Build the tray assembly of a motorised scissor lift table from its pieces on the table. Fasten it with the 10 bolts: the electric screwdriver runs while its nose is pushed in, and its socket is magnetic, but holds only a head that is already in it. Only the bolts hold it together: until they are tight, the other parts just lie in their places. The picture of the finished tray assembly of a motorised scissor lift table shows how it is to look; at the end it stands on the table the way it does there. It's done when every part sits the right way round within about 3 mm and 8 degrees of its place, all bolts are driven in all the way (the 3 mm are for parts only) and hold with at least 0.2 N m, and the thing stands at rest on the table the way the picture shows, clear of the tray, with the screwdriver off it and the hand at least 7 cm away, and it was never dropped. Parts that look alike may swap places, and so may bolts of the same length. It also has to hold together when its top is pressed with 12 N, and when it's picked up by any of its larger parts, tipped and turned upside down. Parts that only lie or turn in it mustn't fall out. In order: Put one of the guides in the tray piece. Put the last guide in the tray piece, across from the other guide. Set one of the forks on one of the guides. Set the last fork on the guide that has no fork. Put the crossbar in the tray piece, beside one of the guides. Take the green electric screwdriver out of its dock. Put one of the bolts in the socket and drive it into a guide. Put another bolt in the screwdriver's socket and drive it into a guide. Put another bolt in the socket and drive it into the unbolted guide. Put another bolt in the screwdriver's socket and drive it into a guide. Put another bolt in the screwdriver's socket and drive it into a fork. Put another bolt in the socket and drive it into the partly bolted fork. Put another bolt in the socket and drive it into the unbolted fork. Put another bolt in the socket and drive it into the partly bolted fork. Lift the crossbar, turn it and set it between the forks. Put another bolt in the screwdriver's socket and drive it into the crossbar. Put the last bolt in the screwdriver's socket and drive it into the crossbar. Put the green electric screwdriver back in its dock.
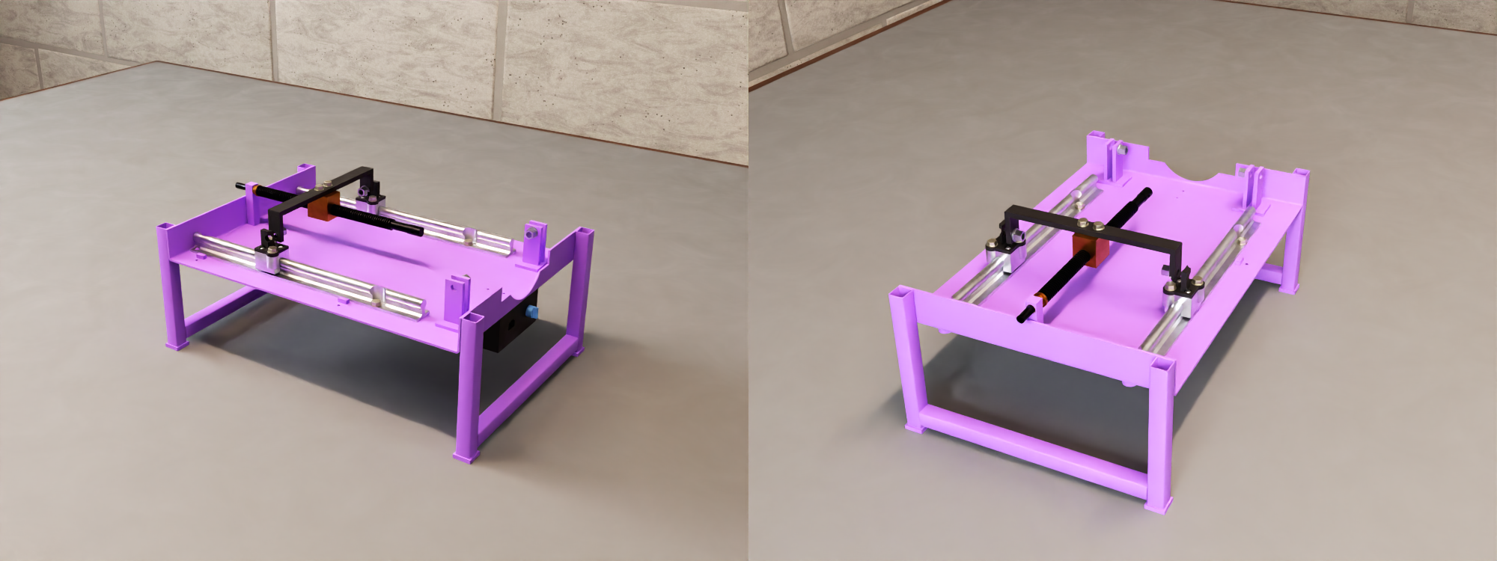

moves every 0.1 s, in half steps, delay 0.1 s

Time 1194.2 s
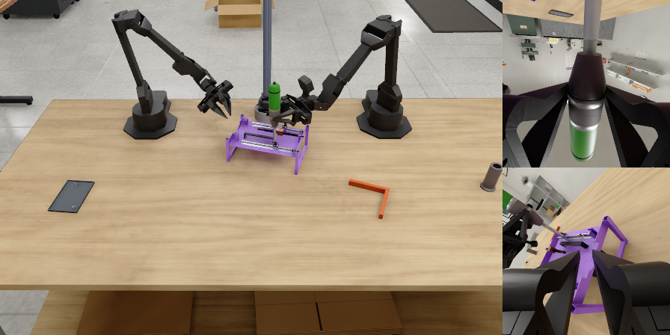C539 R475706574550541423426566487015 L516688542416496446555494416036

hold
hold
hold
hold
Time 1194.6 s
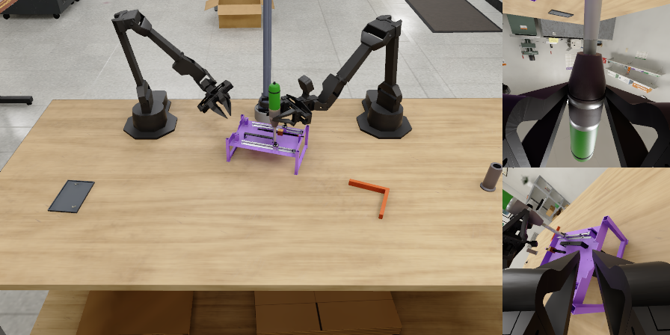C539 R475706574550541423426566487015 L516688542416496446555494416036

hold
hold
hold
hold
